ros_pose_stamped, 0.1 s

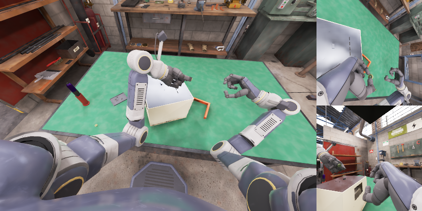R 506 -254 1014, 11 90 -42, 74 21 64, 15, tips 17 26 106, 17 68 107, 6 44 74, -10 40 66, -21 39 60. L 473 -88 1069, -12 -96 -26, -74 -9 66, 4, tips 18 -32 106, 18 -58 108, 7 -43 69, -10 -41 62, -21 -39 56. Base. Camera 106 8 1381, 57 7 -82, 13 -99 0
right_pose: {position: {x: 0.5059, y: -0.2540, z: 1.0136}, orientation: {x: -0.369, y: -0.759, z: -0.508, w: 0.173}}
right_gripper: {position: 0.0153}
right_thumb: {thumb_x: 0.0168, thumb_y: 0.0256, thumb_z: 0.1061}
right_index: {index_x: 0.0171, index_y: 0.0683, index_z: 0.1073}
right_middle: {middle_x: 0.0065, middle_y: 0.0436, middle_z: 0.0741}
right_ring: {ring_x: -0.0102, ring_y: 0.0398, ring_z: 0.0665}
right_little: {little_x: -0.0214, little_y: 0.0386, little_z: 0.0599}
left_pose: {position: {x: 0.4732, y: -0.0879, z: 1.0689}, orientation: {x: 0.709, y: -0.358, z: 0.207, w: 0.571}}
left_gripper: {position: 0.0040}
left_thumb: {thumb_x: 0.0177, thumb_y: -0.0317, thumb_z: 0.1063}
left_index: {index_x: 0.0184, index_y: -0.0580, index_z: 0.1080}
left_middle: {middle_x: 0.0067, middle_y: -0.0435, middle_z: 0.0692}
left_ring: {ring_x: -0.0097, ring_y: -0.0412, ring_z: 0.0615}
left_little: {little_x: -0.0212, little_y: -0.0394, little_z: 0.0562}
base: {forward: 0.0000, left: 0.0000, turn_left: 0.000}

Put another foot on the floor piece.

right_pose: {position: {x: 0.5033, y: -0.2918, z: 0.9852}, orientation: {x: -0.394, y: -0.792, z: -0.443, w: 0.147}}
right_gripper: {position: 0.0152}
right_thumb: {thumb_x: 0.0167, thumb_y: 0.0258, thumb_z: 0.1061}
right_index: {index_x: 0.0168, index_y: 0.0683, index_z: 0.1072}
right_middle: {middle_x: 0.0065, middle_y: 0.0436, middle_z: 0.0742}
right_ring: {ring_x: -0.0102, ring_y: 0.0398, ring_z: 0.0664}
right_little: {little_x: -0.0213, little_y: 0.0386, little_z: 0.0599}
left_pose: {position: {x: 0.4648, y: -0.0662, z: 1.0750}, orientation: {x: 0.732, y: -0.407, z: 0.169, w: 0.519}}
left_gripper: {position: 0.0021}
left_thumb: {thumb_x: 0.0177, thumb_y: -0.0324, thumb_z: 0.1057}
left_index: {index_x: 0.0187, index_y: -0.0560, index_z: 0.1071}
left_middle: {middle_x: 0.0067, middle_y: -0.0436, middle_z: 0.0685}
left_ring: {ring_x: -0.0098, ring_y: -0.0413, ring_z: 0.0606}
left_little: {little_x: -0.0209, little_y: -0.0394, little_z: 0.0564}
